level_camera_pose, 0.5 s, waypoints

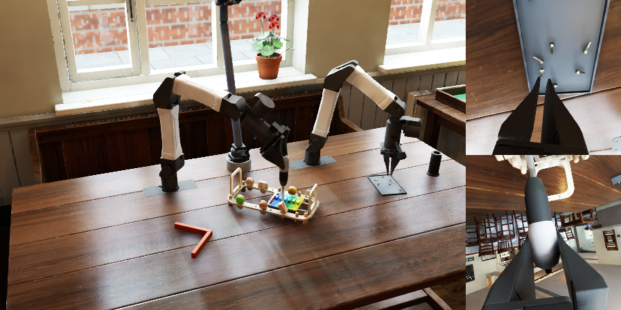R 160 761 1484, 75 57 -33, 41 0 91, 34. L 592 918 1713, -1 100 0, -99 0 14, 10. Camera 952, 0 44 90, 100 1 0
R540690621575557467541500591034 L648730678499600500401500514010

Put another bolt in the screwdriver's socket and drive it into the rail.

R539690622576555466541500591024
